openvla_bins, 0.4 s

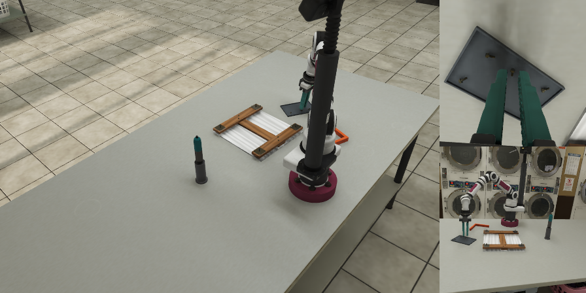R 392 -192 1715, -5 72 69, -70 47 -54, 13. Camera 975, -5 -78 -62

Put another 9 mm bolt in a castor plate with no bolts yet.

129 138 136 128 128 128 42
